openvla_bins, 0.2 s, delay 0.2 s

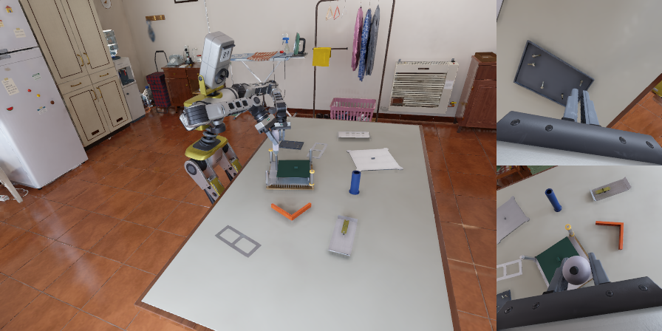R 138 -118 1350, 56 81 15, -51 48 -71, 35. L 216 -173 1829, 9 85 52, -99 4 10, 7. Base. Camera 873, -9 -85 -52

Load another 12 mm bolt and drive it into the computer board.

128 128 129 128 128 128 34 128 131 130 128 128 128 20 128 128 128
